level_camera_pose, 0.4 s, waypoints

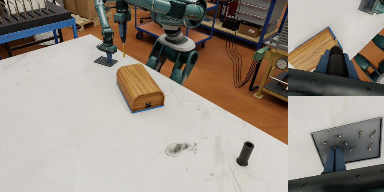R -234 811 1493, 1 100 0, -89 1 46, 2. L -110 517 1274, 0 100 -1, 40 0 91, 31. Base. Camera 1586, 1 60 80, 100 -1 0
R442703623501600500411501546002 L472629569500600499540500591031 B500500500

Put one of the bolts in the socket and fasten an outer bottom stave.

R442701623501600500411501546003 L470628571500600499540500591000
